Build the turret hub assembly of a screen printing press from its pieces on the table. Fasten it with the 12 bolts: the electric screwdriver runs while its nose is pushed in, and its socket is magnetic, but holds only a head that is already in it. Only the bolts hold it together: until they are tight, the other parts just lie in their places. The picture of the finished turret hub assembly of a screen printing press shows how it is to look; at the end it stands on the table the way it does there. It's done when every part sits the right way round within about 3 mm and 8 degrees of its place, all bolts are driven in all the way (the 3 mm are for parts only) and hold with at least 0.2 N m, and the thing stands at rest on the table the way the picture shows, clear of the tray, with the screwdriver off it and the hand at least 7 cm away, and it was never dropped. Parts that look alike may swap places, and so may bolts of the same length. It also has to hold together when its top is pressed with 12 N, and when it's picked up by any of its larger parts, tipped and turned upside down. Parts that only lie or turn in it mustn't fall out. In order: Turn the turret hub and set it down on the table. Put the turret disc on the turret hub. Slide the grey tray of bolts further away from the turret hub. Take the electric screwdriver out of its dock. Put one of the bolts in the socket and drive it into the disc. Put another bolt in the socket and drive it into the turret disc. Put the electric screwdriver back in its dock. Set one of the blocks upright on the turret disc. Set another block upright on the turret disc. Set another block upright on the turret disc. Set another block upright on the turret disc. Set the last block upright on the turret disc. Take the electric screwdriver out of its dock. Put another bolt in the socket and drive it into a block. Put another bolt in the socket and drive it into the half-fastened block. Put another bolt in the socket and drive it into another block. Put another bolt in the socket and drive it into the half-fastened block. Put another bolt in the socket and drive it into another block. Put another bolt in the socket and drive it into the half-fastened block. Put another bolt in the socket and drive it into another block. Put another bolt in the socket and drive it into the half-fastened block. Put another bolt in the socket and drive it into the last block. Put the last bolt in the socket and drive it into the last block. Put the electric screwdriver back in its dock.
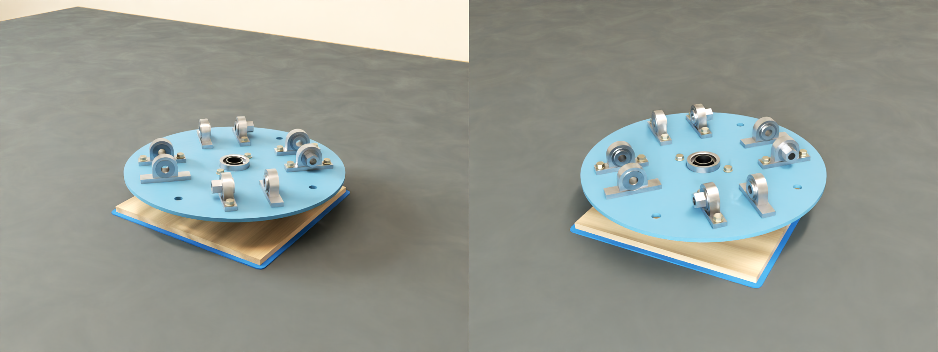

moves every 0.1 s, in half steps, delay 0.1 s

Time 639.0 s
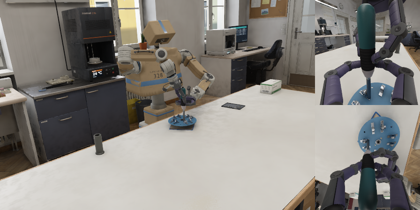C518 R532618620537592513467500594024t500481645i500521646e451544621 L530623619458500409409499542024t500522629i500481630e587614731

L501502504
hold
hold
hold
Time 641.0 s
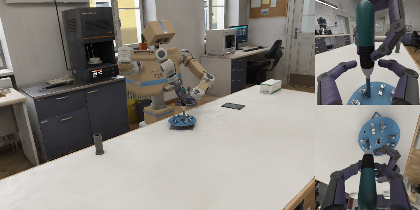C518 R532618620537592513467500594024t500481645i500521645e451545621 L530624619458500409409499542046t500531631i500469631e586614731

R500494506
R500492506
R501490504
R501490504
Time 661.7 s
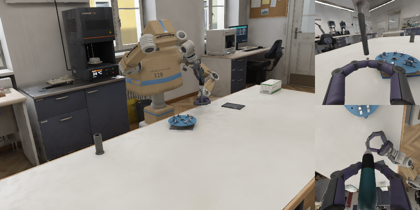C518 R565596653537592514467499594024t500481645i500521646e483532642 L564636653480500402403510520000t500507629i500494630e603620769

L501490501493500466500
L501494501496500481500
L500494500499500493500
hold
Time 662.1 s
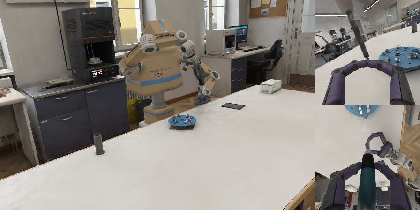C518 R565596653537592514467499594024t500481645i500521646e483532642 L565635653480500402406529519000t500507629i500494630e604618769

hold
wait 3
L496496501499500493500e505494493
L496494501496500487500
L497494500498500489500
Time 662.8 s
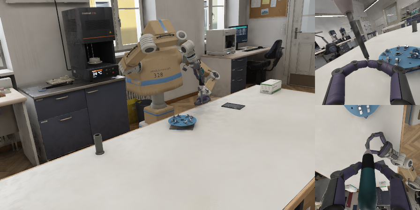C518 R565596653537592514467499594024t500481645i500521646e483532642 L564634653480500402407531519000t500507629i500494630e604618768

L497494500
L499494501
Ri500460477 L500496500
L501496499
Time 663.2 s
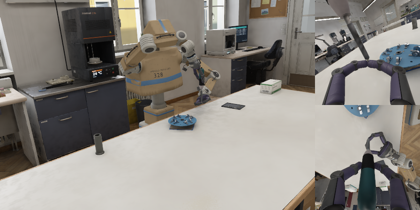C518 R565596653537592514467499594024t500481645i500521646e483532642 L564634653480500402409536519000t500507629i500494630e605617768

hold
L499496501502500514500
L494498503506500530500
L494498503508500539500
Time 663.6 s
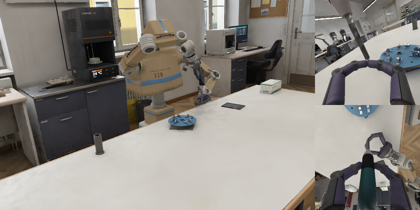C518 R565596653537592514467499594024t500481645i500521646e483532642 L565634653480500402407532519000t500507629i500494630e605617768

L491498502508500539500
L491496502507500537500
L491496502509500536500
L493496501506500530500
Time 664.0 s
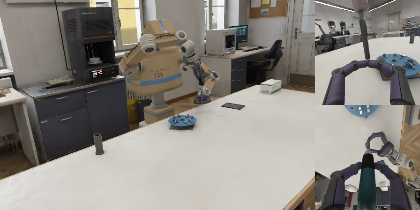C518 R565596653537592514467499594024t500481645i500521645e483532642 L564634653480500402402503520000t500507629i500494630e603619769

L494498500503500521500e500500494
L497498500500500500500
R496496501500498500500 L501496501497500479500
L501492501497500479500
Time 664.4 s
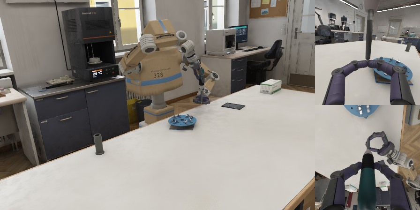C518 R565596653536592514467499594024t500481645i500521645e483532642 L563634653479500402403489520000t500507629i500494630e603620769

R499498501500500500500 L499490501
R497498500 L497490500t500497499
hold
L497492500
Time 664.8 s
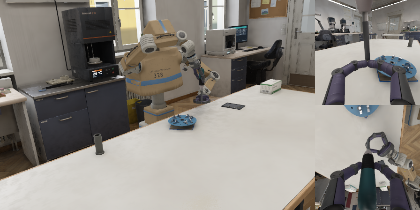C518 R565596653536592514466499594024t500481645i500521645e483532642 L564633654480500402402499520000t500507629i500494630e604619769

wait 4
Lt500496497i500507496
L497496500t500493495i500511493
L497498500t500492494i500514491
hold
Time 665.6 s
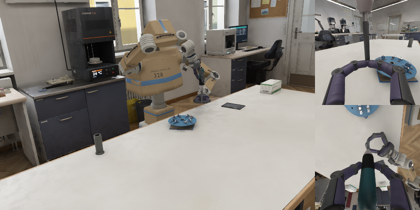C518 R565596653536592514466499594024t500481645i500521645e483532642 L564633653479500402402499521000t500507629i500493630e604619769

Lt500491494
R497498503
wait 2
R496498501500506500500
R496498501500522500500
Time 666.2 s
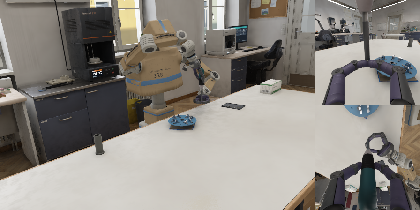C518 R565596653536592514466499594024t500481645i500521645e483532642 L564633653479500402402499521000t500507629i500494630e604619769

R497498503500536500500
R497498503500544500500
R497498503501544499500
R497498503500544500500
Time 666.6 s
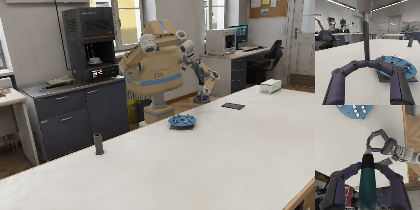C518 R565596653538592505489499599024t500481645i500521645e483532643 L564633653479500402402498521000t500506629i500493630e604619769

R496496501500544500500
R497496503500544500500e513488523
R499496501500538500500e512482527
R497496500500522500500
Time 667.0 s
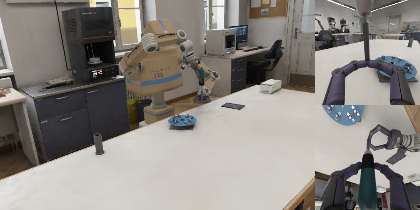C518 R565596653538592493522499598024t500481645i500521646e485530646 L564633653479500402402498521000t500506629i500493630e604618769

R496496501500500500500
R496498498500478500500
R496496498499462499500
R496496498499456499500
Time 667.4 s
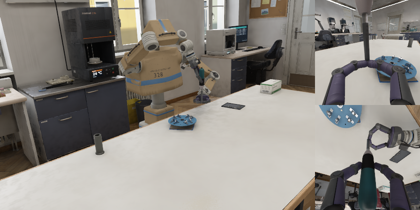C518 R565596653538592492525499597024t500481645i500521646e485529647 L564633653479500402402498521000t500506629i500493630e604618769

R496496498500454500500
R497496500501454499500
R497496500501454499500
R496498498500456500500
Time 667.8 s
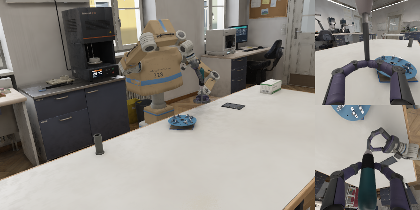C518 R565596653539592504491499600024t500481645i500521646e482530643 L564633653479500402402498521000t500506629i500494630e604618769

R497496500500456500500
R499496501500456500500 Lt500493496i500512493
R497496500500456500500 Lt500494496i500511493
R497496500500456500500 Lt500493495i500512492
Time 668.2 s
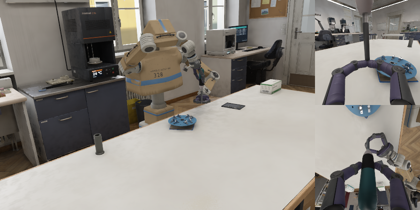C518 R565596653535592517458499591024t500481645i500521646e483531643 L564633653480500402402498520000t500506629i500494630e604618769

R497496500499462499500 Li500513491
R497496500499478499500 Lt500492495
Lt500495496i500510493
Li500510494
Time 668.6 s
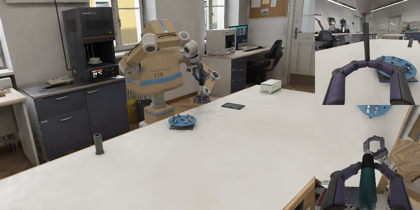C518 R565596653529592525436499577024t500481645i500521646e485531645 L564633653480500402402498520000t500506630i500494631e604618769

Lt500494496i500510493
Li500511493
hold
Lt500496497i500508495
Lt500497498i500506496
L497500500t500498498i500504497
L497504500t500499499i500503498
L499506501i500502498
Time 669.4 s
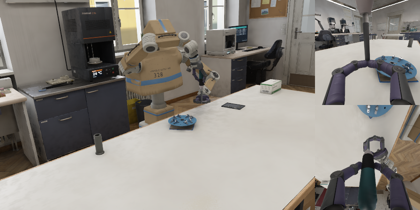C518 R565596653529592525436499577024t500481645i500521646e486531645 L564633653479500402402498521000t500507630i500494630e604618769

L499508501i500502499
L497508503t500499500
L496508501i500501499
L496508501
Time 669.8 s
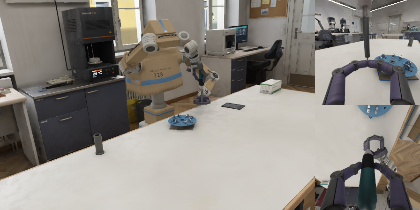C518 R565596653529592525436499577024t500481645i500521646e486531645 L564635653479500402402498521000t500506629i500495630e603619769

L497508500
L497508500
L497506500
hold
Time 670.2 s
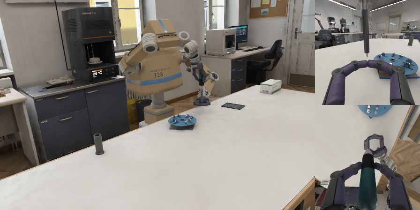C518 R565596653529592525436499577024t500481645i500521646e485531645 L564638653479500402402499521000t500506630i500494630e602620769

hold
hold
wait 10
R492494494 L498496513t500502501i500498501
R481494479500504500500 L499494528500502500500t500511502i500489502
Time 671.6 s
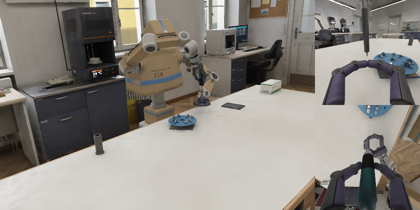C518 R565596653529592525436499577024t500481645i500521646e486531645 L564638653479500402402499521000t500506630i500494630e602620769

R466496460500510500500 L490486515500506500500t500520501i500480501
R454504442501516499500 L470474473499510499500t500521501i500479500
R447512431501518499500 L454464439499512499500
R445516429501518501500 L449460427500514500500e493488422
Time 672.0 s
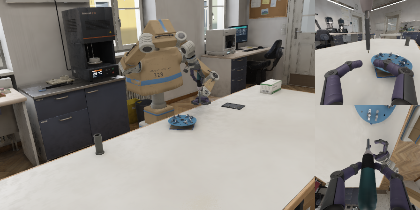C518 R560597645531592524441499581024t500481645i500521646e479531640 L561635654476500403403499524030t500525631i500478631e603619769

R442514431500518500500 L449460430500514500500
R443514433500518500500 L450462434501514499500
R445514434500518500500 L451464439501512499500t500500499i500499500
R447516437499516501500 L455466446500512500500e481478433
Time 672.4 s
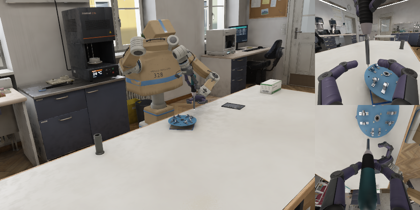C518 R548601630535592520453499588024t500481645i500521646e468534631 L550628639466500406406499534044t500531632i500471631e600617753

R457514447499514501500 L462470453500510500500t500500499
R466510455500512500500 L470476459501508499500
R474512466500510500500 L476482465
R481518479 L480488470500502500500
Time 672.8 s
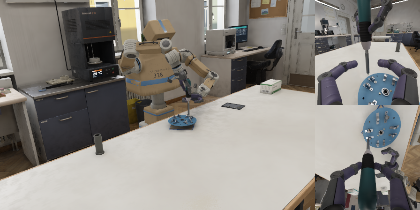C518 R539605617536592516463499593024t500481645i500521646e459537626 L542622627459500409409499541044t500531631i500470631e596613741

R490524493500504500500 L487494477
R497528500 L492496486
R500526503e507510496 L496498493
R500518503
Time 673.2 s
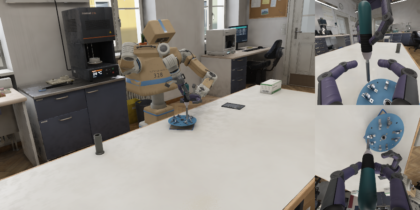C518 R536611613537592515466498594024t500481645i500521646e457540623 L539621621458500409409499542044t500531630i500470631e592612735

R500506503 L500496503
hold
R498498504
R498496504
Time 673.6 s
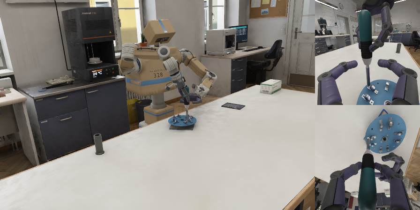C518 R536614613537592515466498594024t500481645i500521646e457541623 L538621621458500409409499542044t500531630i500470631e591612735

hold
hold
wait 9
R500496503
R500500503
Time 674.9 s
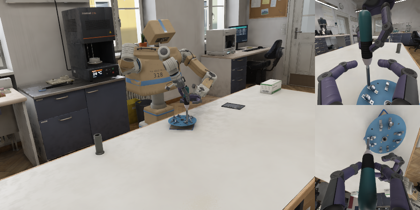C518 R536614613537592515466498594024t500481645i500521646e457541623 L538621621458500409409499542044t500531630i500470631e591612735

R503506503
R503506503
hold
hold
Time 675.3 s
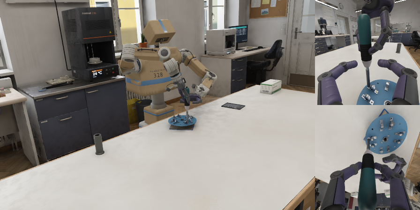C518 R537616613537592515466498594024t500481645i500521645e458542623 L538621621458500409409499542044t500531630i500470631e591612735

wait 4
L499498501
L495498491
L490498477
L487496471
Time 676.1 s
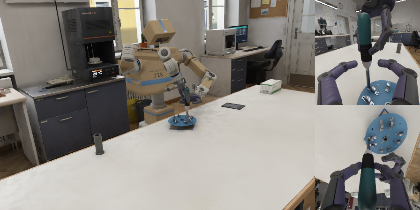C518 R537616613537592515466498594024t500481645i500521645e457542623 L538621619458500409409499542044t500531630i500470631e591612734

L487496471
L488496478
L492496486
hold
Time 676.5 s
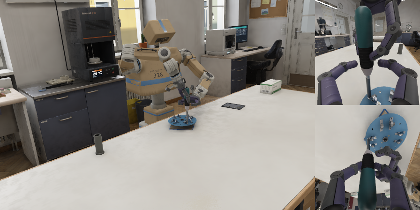C518 R537616613537592515466498594024t500481645i500521645e457542623 L535621613458500409409499542044t500531630i500470631e585611728

L499496501
Lt500493500i500505500
hold
L500496503i500505500
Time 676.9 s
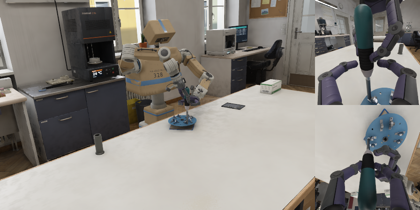C518 R537616613537592515466498594024t500481645i500521645e458542623 L535621612458500409409499542039t500527631i500472631e584611728

Lt500497500i500505500
Li500505500
Lt500498500i500505500
Lt500497500i500499500
R500496503
Lt500496497i500511495
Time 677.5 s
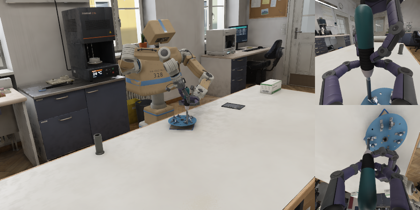C518 R537616613537592515466498594024t500481645i500521645e457542623 L535621612458500409409499542029t500521631i500476631e584611727

Lt500490494i500522489
Lt500485490i500529482
Li500527484
Lt500484491i500527484
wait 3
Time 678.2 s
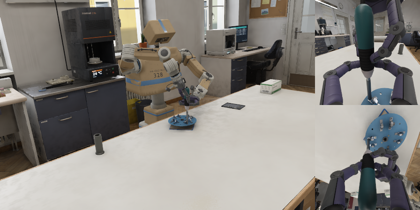C518 R537616613537592515466498594024t500481645i500521645e457542623 L535621612458500409409499542024t500520629i500479630e584611727

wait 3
R500498503 L500498506
R500502503 L500502506
R500504503 L498504504
R499502501 L498502504
R499502501
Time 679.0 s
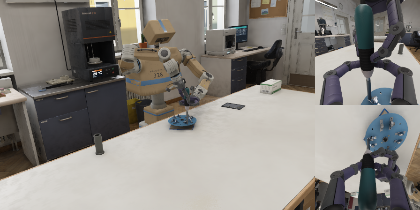C518 R537616613537592515466498594024t500481645i500521645e457542622 L535622612458500409409499542024t500520629i500479630e584611727

hold
hold
hold
R500502503e509514498 L500502506e490518507
hold
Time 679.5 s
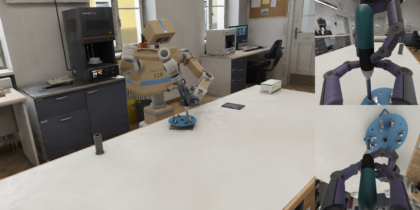C518 R537617613537592515466498594024t500481645i500521645e457542622 L535622612458500409409499542024t500520629i500479630e583611727

L500502506
L501502504
L501504504
R500502503
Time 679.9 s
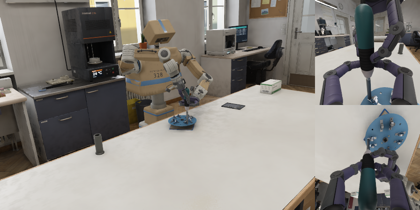C518 R537617613537592515466498594024t500481645i500521645e457544622 L535622612458500409409499542024t500520629i500479630e582614728

hold
hold
hold
L500504506
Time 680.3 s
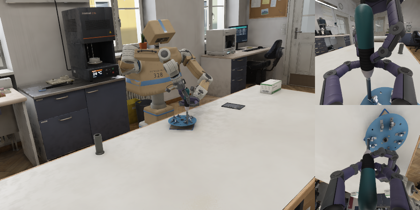C518 R537617613537592515466498594024t500481645i500521645e457544622 L535622612458500409409499542024t500520629i500479630e582614728

hold
R500502503
hold
hold
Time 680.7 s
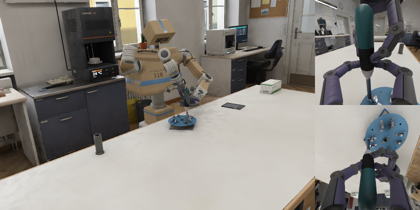C518 R537618613537592515466498594024t500481645i500521645e457544622 L535623612458500409409499542024t500520629i500479630e582614728

hold
L500504503
hold
hold
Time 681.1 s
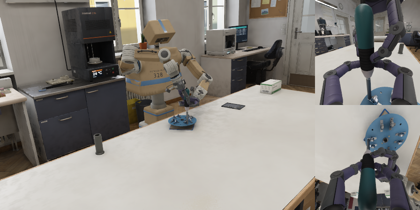C518 R537618613537592515466498594024t500481645i500521645e457544622 L535623612458500409409499542024t500520629i500479630e582614728

R500500503 L500502506
hold
R500500503 L500504506
hold
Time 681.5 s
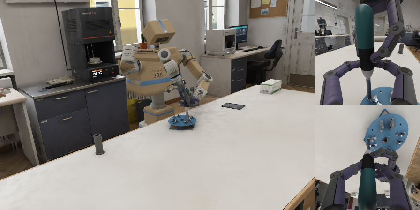C518 R537618613537592515466498594024t500481645i500521645e458544622 L535623612458500409409499542024t500520629i500479630e582614728

R500500503
R500500503
hold
L501504504
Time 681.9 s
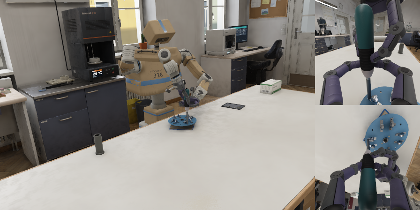C518 R537618613537592515466498594024t500481645i500521645e457544622 L535623612458500409409499542024t500520629i500479630e582614728

R500502503
hold
hold
hold
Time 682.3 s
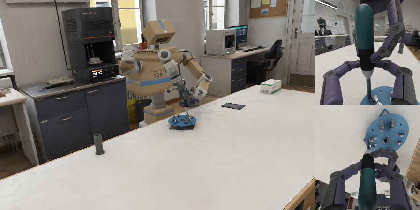C518 R537618613537592515466498594024t500481645i500521645e458544622 L535623612458500409409499542024t500520629i500479630e582614728

L498504504
hold
hold
Ri500460478 Lt500484490
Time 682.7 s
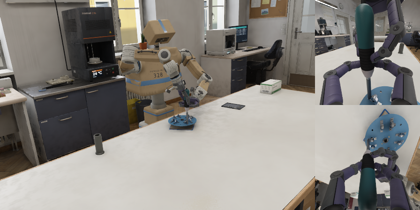C518 R537618613537592515466498594024t500481645i500521645e458544622 L535624612458500409409499542024t500520630i500480629e582614728

R500500503
L501504504
hold
Lt500491496i500516493
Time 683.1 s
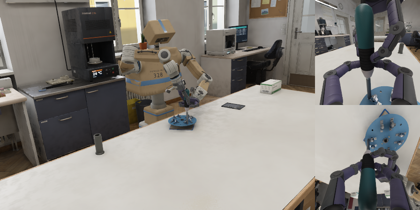C518 R537618613537592515466498594024t500481645i500521645e457544622 L535624612458500409409499542024t500520629i500480630e581614728

Lt500499500i500502500
Lt500502500i500499500
R500500503 Lt500504500i500497500
Lt500508500i500492500
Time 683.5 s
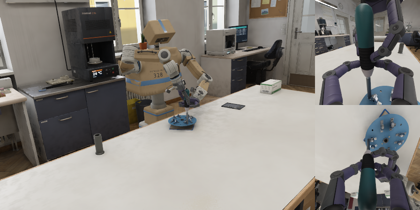C518 R537618613537592515466498594024t500481645i500521645e457544622 L535624612458500409409499542029t500523630i500477631e582614728

Lt500509500i500491499
Lt500505500i500494499
Li500498500
R500500503
